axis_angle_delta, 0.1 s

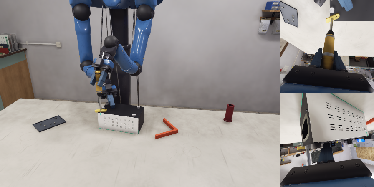R 533 89 114, 78 45 -44, -50 87 0, 0. L 593 29 258, 60 -22 -77, 34 94 1, 34. Base. Camera 1505 341 609, -91 -10 -39, -11 99 1

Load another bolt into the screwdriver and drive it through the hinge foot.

right position: 0.0 -0.1 -0.8; rotation: -0.47 0.88 -0.06 1.2; gripper: 0.0
left position: 0.1 0.0 -0.5; rotation: -0.44 0.89 -0.08 0.3; gripper: 2.4
base: 0.0 0.0 0.0
